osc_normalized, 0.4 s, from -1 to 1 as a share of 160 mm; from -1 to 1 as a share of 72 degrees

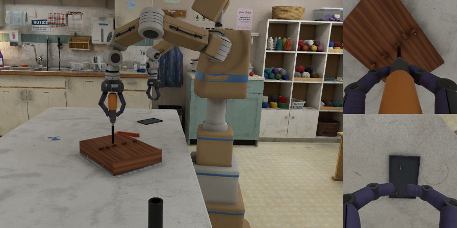R 405 -405 138, -5 -6 -100, -77 63 0, 14, tips 0 -16 130, 0 15 131. L 451 326 212, 2 -4 -100, 98 17 2, 23, tips 0 19 145, 0 -20 145. Base. Camera 61 1543 506, 11 -97 -23, -99 -12 3

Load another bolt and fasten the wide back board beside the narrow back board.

[0.000, 0.000, 0.000, 0.000, 0.000, 0.000, 0.77, 0.000, 0.000, 0.000, 0.000, 0.000, 0.000, 0.003, 0.012, -0.027, 0.000, 0.000, 0.000, 0.88, 0.000, 0.000, 0.000, 0.000, 0.000, 0.000, 0.000, 0.000, 0.000]
